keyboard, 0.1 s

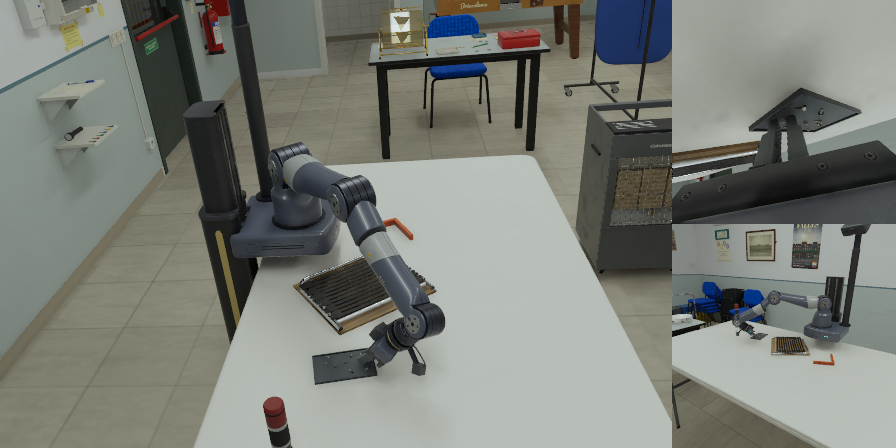R -25 968 1098, -61 71 37, -52 0 -85, 10. Base. Camera 986, -5 48 88, 100 10 0

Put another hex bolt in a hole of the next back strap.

> q1 x10
